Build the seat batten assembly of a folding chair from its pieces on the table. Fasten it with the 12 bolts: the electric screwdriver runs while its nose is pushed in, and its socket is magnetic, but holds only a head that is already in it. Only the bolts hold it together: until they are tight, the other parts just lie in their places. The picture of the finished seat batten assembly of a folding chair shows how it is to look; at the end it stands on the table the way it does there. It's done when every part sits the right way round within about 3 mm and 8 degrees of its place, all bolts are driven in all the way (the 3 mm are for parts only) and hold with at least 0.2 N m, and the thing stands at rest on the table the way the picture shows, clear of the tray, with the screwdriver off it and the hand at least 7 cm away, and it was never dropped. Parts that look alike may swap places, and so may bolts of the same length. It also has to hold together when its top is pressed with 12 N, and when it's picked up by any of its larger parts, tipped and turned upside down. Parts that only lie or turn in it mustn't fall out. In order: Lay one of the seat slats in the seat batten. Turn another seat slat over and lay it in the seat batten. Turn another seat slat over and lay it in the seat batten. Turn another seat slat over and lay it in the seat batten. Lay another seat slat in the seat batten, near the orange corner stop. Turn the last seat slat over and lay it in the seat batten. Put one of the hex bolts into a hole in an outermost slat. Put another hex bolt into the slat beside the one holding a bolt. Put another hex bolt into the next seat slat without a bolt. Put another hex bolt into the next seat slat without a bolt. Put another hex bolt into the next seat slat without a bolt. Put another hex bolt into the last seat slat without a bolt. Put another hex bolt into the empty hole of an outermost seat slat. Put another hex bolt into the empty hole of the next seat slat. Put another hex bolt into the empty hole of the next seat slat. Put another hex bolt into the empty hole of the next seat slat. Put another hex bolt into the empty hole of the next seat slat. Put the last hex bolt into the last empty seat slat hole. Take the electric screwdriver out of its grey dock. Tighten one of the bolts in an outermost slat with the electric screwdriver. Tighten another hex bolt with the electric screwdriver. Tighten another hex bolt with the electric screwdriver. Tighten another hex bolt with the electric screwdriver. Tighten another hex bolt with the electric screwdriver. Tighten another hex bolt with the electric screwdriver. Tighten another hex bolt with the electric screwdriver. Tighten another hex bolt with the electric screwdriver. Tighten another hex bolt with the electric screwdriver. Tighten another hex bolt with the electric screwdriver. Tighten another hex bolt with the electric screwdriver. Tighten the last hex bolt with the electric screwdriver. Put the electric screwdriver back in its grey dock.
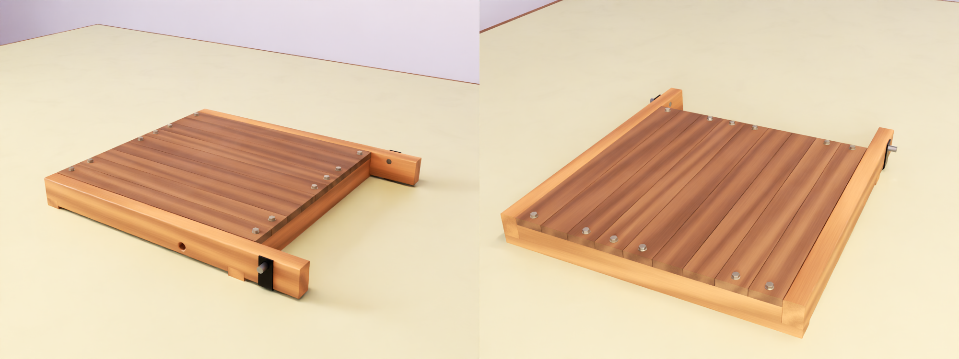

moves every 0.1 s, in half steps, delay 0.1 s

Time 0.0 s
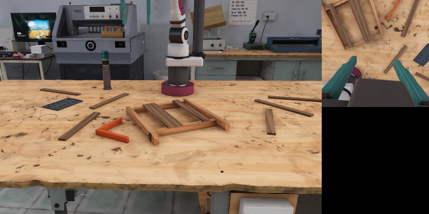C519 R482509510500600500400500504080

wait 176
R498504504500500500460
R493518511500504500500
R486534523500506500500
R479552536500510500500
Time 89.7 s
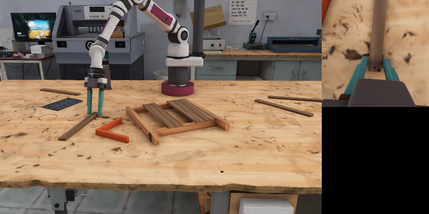C519 R437596501493596473403500523034

hold
R500500500500500500497
hold
R500500500500500500497
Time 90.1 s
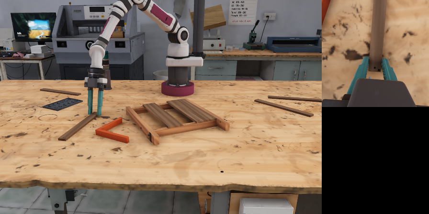C519 R437596501493596473403500524028

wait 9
R500494500503500501500
R500484496506498499500
R503464489514496496500
R504442484522496494500
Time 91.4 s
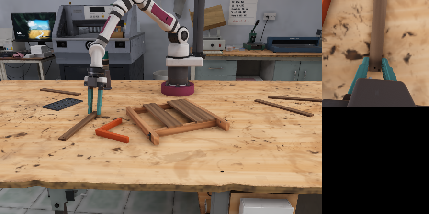C519 R437595501494597475403500523027

R503426482529496494500
R501420483534496494500
R503420486534496494500
R504422495534494494500
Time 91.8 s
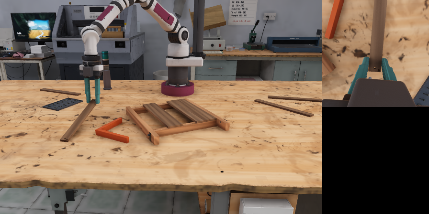C519 R438580497498600494402499520027

R507424508535492493500
R508428521535490493500
R510432536536490495500
R512438551538488493500
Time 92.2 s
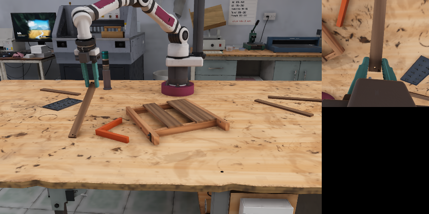C519 R439564499502598519401499514027

R512442563539488495500
R513444572539486495500
R514446578540486497500
R516448581540486497500
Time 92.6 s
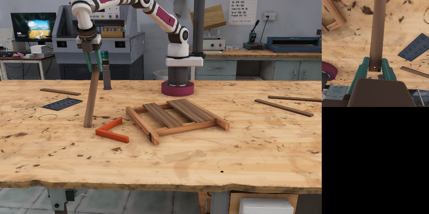C519 R441551511501590544400499506027

R514448582539486500500
R514448582539486500500
R514452582539486500500
R514456582540486501500
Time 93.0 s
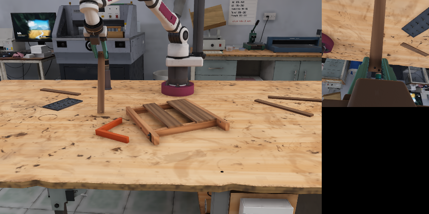C519 R444541528496575566400498495027

R515460584540488501500
R516466586540490501500
R516476586542490503500
R517484587543492505500
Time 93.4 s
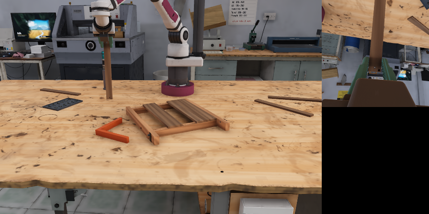C519 R447532545487554583401498486027

R518496589543494505500
R520510591540496504500
R520520591540498504500
R520526591541500506500
